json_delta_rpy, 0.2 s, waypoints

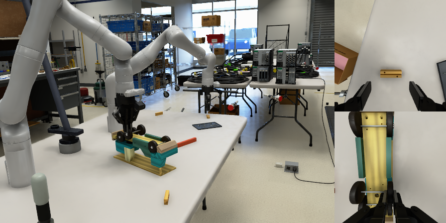R 356 -39 161, 0 0 -100, -35 -94 0, 11. L 472 761 68, -1 0 -100, 36 -93 0, 76. Camera 990 -1062 509, -39 89 -24, 92 39 -4

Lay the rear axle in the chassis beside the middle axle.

{"right": {"position": {"x": 0.0, "y": 0.0, "z": -22.0}, "rotation": {"roll": 0.4, "pitch": -0.3, "yaw": 0.1}, "grip": 0.01}, "left": {"position": {"x": 0.3, "y": -0.7, "z": 0.3}, "rotation": {"roll": -0.2, "pitch": -0.2, "yaw": -0.8}, "grip": 0.90}}
